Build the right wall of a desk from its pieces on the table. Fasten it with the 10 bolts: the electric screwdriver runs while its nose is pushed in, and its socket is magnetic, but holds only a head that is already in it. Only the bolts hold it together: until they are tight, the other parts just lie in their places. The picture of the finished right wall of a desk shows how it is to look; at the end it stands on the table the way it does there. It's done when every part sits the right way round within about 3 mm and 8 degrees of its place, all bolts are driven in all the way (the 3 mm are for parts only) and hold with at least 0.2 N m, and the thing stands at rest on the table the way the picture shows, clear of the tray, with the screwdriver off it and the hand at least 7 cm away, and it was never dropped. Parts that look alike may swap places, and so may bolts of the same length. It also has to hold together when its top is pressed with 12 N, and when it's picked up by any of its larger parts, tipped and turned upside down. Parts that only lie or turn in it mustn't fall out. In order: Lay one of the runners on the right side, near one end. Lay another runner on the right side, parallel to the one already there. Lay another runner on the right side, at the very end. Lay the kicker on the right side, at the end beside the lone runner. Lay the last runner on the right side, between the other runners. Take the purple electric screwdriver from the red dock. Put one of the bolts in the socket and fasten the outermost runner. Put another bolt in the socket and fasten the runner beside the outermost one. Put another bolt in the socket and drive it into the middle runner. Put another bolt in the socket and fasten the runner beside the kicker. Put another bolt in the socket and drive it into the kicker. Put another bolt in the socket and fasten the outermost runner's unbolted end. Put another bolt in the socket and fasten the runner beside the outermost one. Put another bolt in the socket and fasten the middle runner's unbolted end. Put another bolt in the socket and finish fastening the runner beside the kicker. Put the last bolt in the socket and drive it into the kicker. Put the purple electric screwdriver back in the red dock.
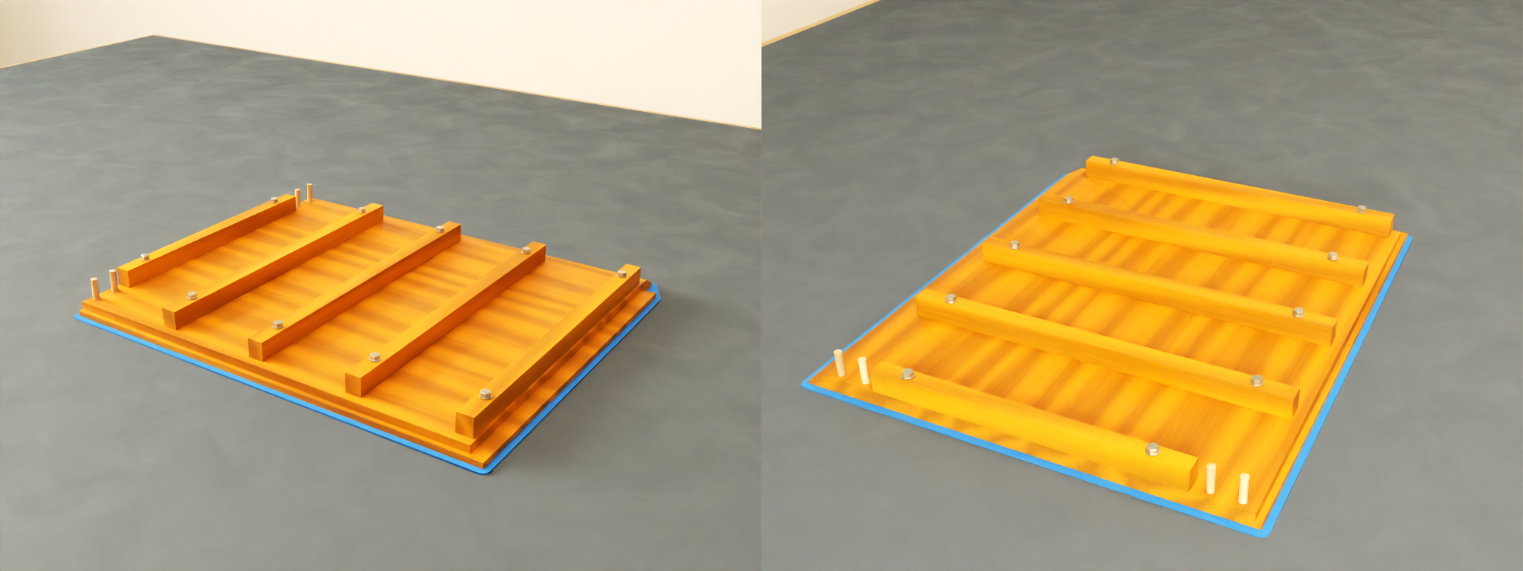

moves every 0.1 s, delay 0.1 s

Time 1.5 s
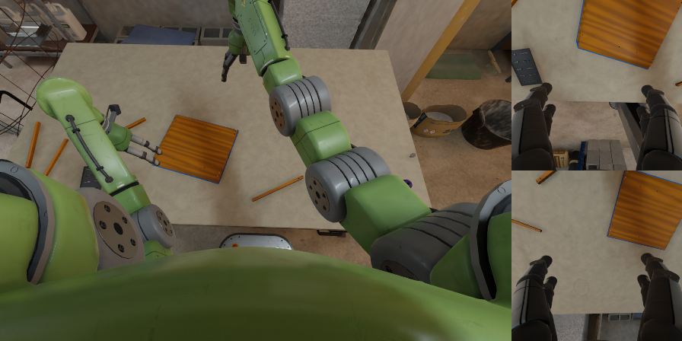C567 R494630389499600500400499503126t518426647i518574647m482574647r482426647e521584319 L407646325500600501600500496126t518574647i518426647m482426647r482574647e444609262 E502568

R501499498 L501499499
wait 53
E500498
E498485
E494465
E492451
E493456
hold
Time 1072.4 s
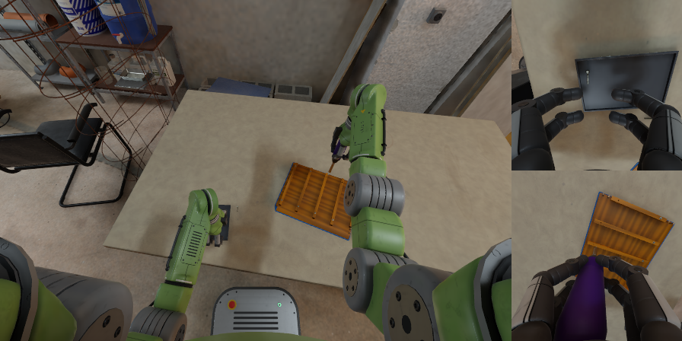C556 R579659379499600498495498400009t519481645i518506645m482507645r482480645e561603303 L463702319501600500512500599036t519526630i518474630m482474631r482526631e448636241 E500556

R499506499i509475484m508478487r509526488
R499506499i509475484m508478487r509526488
R500505499i509475484m508478487r509526488
R500505498i509475484m508478487r509526488
R500503499i509475484m508478487r509526488
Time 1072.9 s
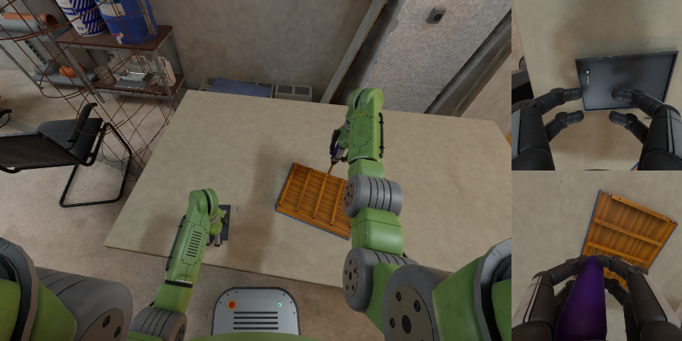C556 R579663379499600498495498400009t519481645i518506645m482507645r482480645e561605303 L463702319501600500512500599036t519526630i518474630m482474631r482526631e448636242 E500556

R499502498i509475484m508478487r509526488
Ri509475484m508478487r509526488
Ri509475484m508478487r509526488
Ri509475484m508478487r509526488
Ri509475484m508478487r509526488
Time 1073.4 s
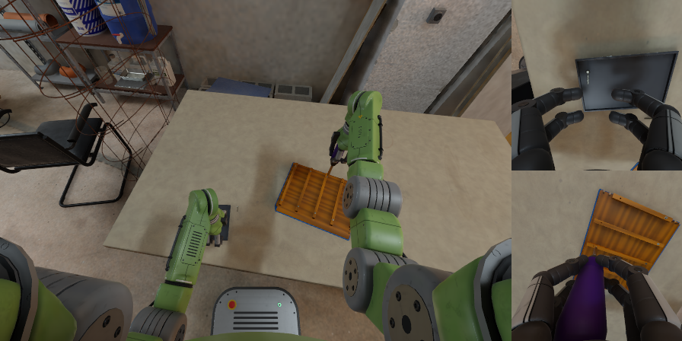C556 R579665379499600498495498400009t519481645i518506645m482507645r482480645e561606303 L463702319501600500512500599036t519526630i518474630m482474631r482526631e448636242 E500556

Ri509475484m508478487r509526488
Ri509475484m508478487r509526488
Ri509475484m508478487r509526488
Ri509475484m508478487r509526488
Ri509475484m508478487r509526488
Ri509475484m508478487r509526488
Ri509475485m508478487r509526488
Ri509475485m508478487r509526488
Ri509475485m508478487r509526488
Ri509475484m508478487r509526488
Ri509475485m508478487r509526488
Ri509475485m508478487r509526488
Ri509475485m508478487r509526488
Ri509475485m508478487r509526488
Ri509475485m508478487r509526488
Ri509475485m508478487r509526488
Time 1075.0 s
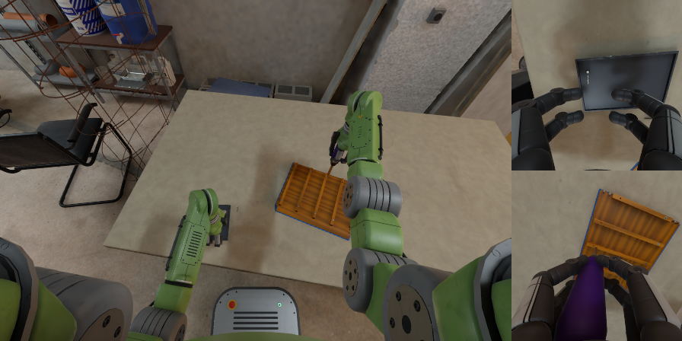C556 R579665379499600498495498400009t519481645i518506645m482507645r482480645e561606303 L463702319501600500512500599036t519526630i518474630m482474631r482526631e448636242 E500556

Ri509475485m508478487r509526488
Ri509475485m508478487r509526488
Ri509475485m508478487r509526488
Ri509475485m508478487r509526488
Ri509475485m508478487r509526488
Ri509475485m508478487r509526488
Ri509475485m508478487r509526488
Ri509475485m508478487r509526488
Ri509475485m508478487r509526488
Ri509475485m508478487r509526488
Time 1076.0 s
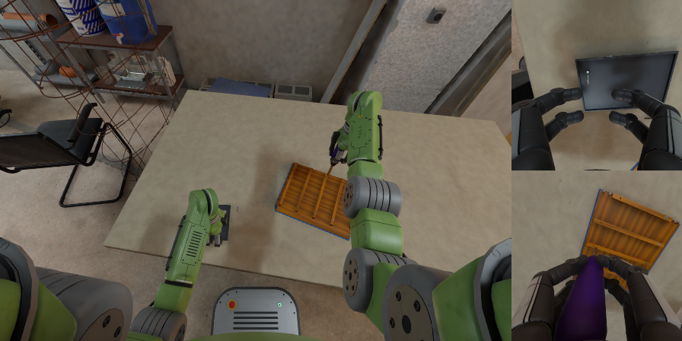C556 R579665379499600498495498400009t519481645i518506645m482507645r482480645e561606303 L463702319501600500512500599036t519526630i518474630m482474631r482526631e448636242 E500556

Ri509475485m508478487r509526488
Ri509475485m508478487r509526488
Ri509475485m508478487r509526488
Ri509475485m508478487r509526488
R499498500i509475485m508478487r509526488
R500498503i509475485m508478487r509526488
R500498505i509475485m508478487r509526488
R500498504i509475485m508478487r509526488
Ri509475485m508478487r509526488
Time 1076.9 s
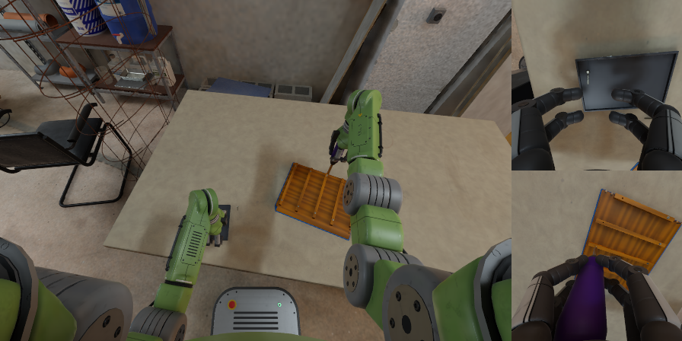C556 R579665381499600498495498400009t519481645i518506645m482506645r482480645e562605305 L463702319501600500512500599036t519526630i518474630m482474631r482526631e448636242 E500556

R500499500i509475485m508478487r509526488
R500500499i509475485m508478487r509526488
R499501498i509475485m508478487r509526488
R499502498i509475485m508478487r509526488
R499502499i509475485m508478487r509526488
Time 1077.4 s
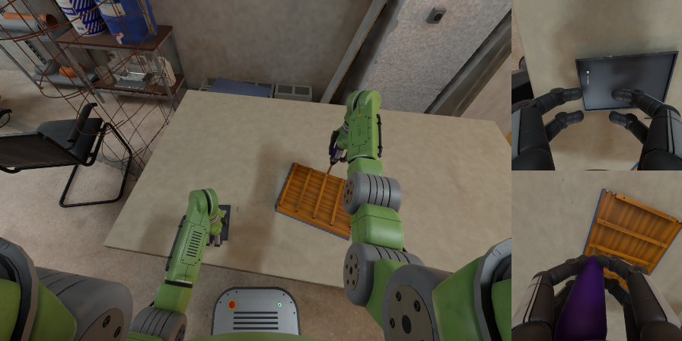C556 R579666381499600498495498400009t519481645i518506645m482507645r482480645e562605305 L463702319501600500512500599036t519526630i518474630m482474631r482526631e448636242 E500556

R499501499i509475485m508478487r509526488
R499500499i509475485m508478487r509526488
Ri509475485m508478487r509526488
R500499499i509475485m508478487r509526488
R500499499i509475485m508478487r509526488
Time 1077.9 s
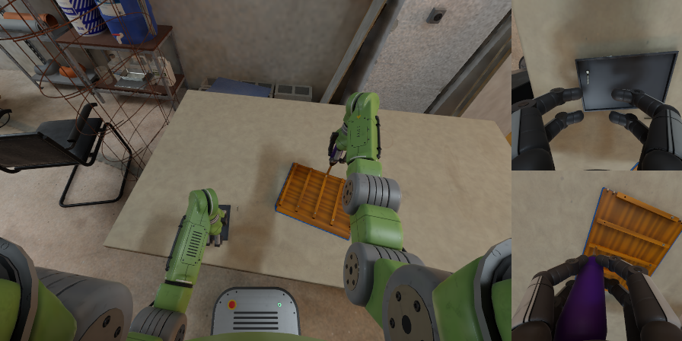C556 R579668381499600498495498400009t519481645i518506645m482507645r482480645e562606305 L463702319501600500512500599036t519526630i518474630m482474631r482526631e448636241 E500556

R499500499i509475485m508478487r509526488
R499500499i509475485m508478487r509526488
Ri509475485m508478487r509526488
R500499498i509475485m508478487r509526488
R500499498i509475485m508478487r509526488
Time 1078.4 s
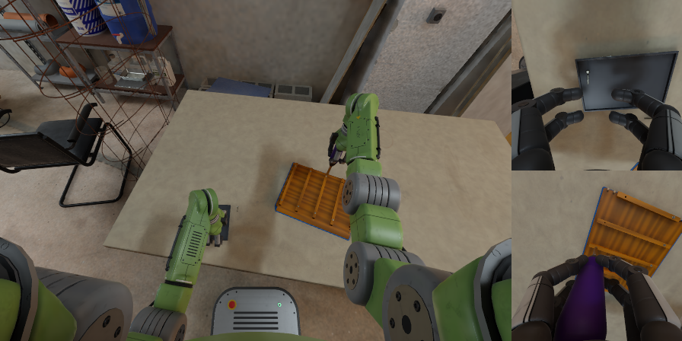C556 R579669381499600498495498400009t519481645i518506645m482507645r482480645e562606305 L463702319501600500512500599036t519526630i518474630m482474631r482526631e448636242 E500556

R499500499i509475485m508478487r509526488
R499500499i509475485m508478487r509526488
Ri509475485m508478487r509526488
R500499499i509475485m508478487r509526488
R500499499i509475485m508478487r509526488
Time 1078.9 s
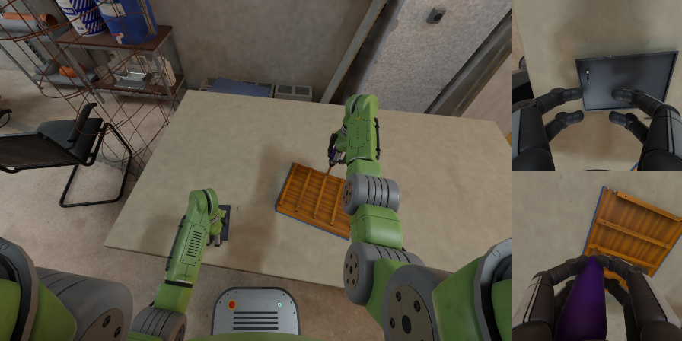C556 R579670381499600498495498400009t519481645i518506645m482507645r482480645e562606305 L463702319501600500512500599036t519526630i518474630m482474631r482526631e448636241 E500556

Ri509475485m508478487r509526488
R499498499i509475485m508478487r509526488
Ri509475485m508478487r509526488
Ri509475485m508478487r509526488
Ri509475485m508478487r509526488e500511501
Ri509475485m508478487r509526488 Le500500502
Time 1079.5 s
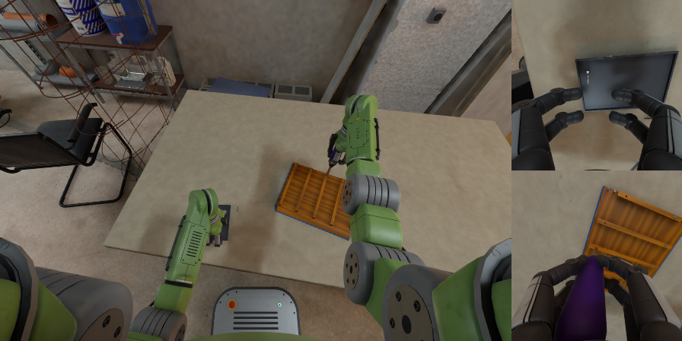C556 R579670381499600498495498400009t519481645i518506645m482507645r482480645e562606305 L463702319501600500512500599036t519526630i518474630m482474631r482526631e448636242 E500556

Ri509475485m508478487r509526488
R499497499501500500500i509475485m508478487r509526488
Ri509475485m508478487r509526488
R500498499i509475485m508478487r509526488
R500499499i509475485m508478487r509526488
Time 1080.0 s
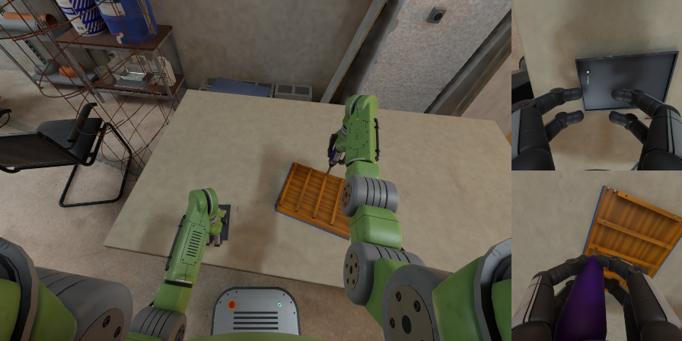C556 R579670381499600499495498400009t519481645i518506645m482507645r482480645e562608305 L463702319501600500512500599036t519526630i518474630m482474631r482526631e448636242 E500556

Ri509475485m508478487r509526488
R499500499i509475485m508478487r509526488
Ri509475485m508478487r509526488
Ri509475485m508478487r509526488
Ri509475485m508478487r509526488
Ri509475485m508478487r509526488
